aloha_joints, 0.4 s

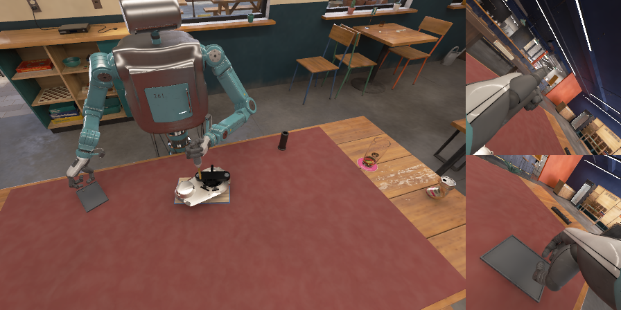R joints -21 29 12 128 -4 -77 73, 342 -441 52, 18 2 -98, 50 -86 7, 5, tips 18 33 107, 18 61 108, 7 44 74. L joints 26 31 -44 110 32 -2 94, 485 0 280, 8 -99 12, -99 -9 -10, 0, tips 67 -94 80, 22 -41 76, 5 -42 75. Torso joints 312. Base. Camera 1105 17 850, -67 21 -71, 29 96 1
[0.461, 0.542, -0.770, 1.923, 0.555, -0.037, 1.638, 0.00, 0.067, -0.094, 0.080, 0.022, -0.041, 0.076, 0.005, -0.042, 0.075, -0.370, 0.508, 0.208, 2.233, -0.070, -1.345, 1.271, 0.05, 0.018, 0.033, 0.107, 0.018, 0.061, 0.108, 0.007, 0.044, 0.074, 0.312, 0.000, 0.000, 0.000]

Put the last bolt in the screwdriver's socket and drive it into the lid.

[0.461, 0.544, -0.777, 1.913, 0.559, -0.023, 1.641, 0.00, 0.064, -0.096, 0.080, 0.022, -0.043, 0.071, 0.005, -0.043, 0.070, -0.436, 0.494, 0.308, 2.253, -0.043, -1.377, 1.446, 0.05, 0.018, 0.033, 0.107, 0.018, 0.061, 0.108, 0.007, 0.044, 0.075, 0.312, 0.000, 0.000, 0.000]
